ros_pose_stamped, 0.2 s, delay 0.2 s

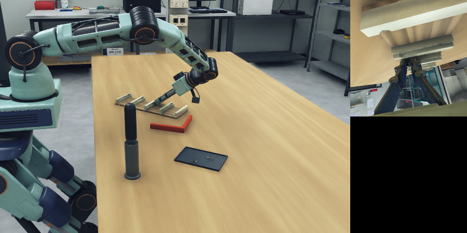R 494 249 793, -56 55 -62, -67 -74 -5, 13. Base. Camera 230 -1149 1330, 21 89 -40, 97 -22 2
pose: {position: {x: 0.4942, y: 0.2490, z: 0.7932}, orientation: {x: -0.844, y: 0.311, z: 0.400, w: 0.179}}
gripper: {position: 0.0126}
base: {forward: 0.0000, left: 0.0000, turn_left: 0.000}

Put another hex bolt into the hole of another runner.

pose: {position: {x: 0.4945, y: 0.2479, z: 0.8017}, orientation: {x: -0.844, y: 0.310, z: 0.398, w: 0.179}}
gripper: {position: 0.0129}
base: {forward: 0.0000, left: 0.0002, turn_left: 0.000}
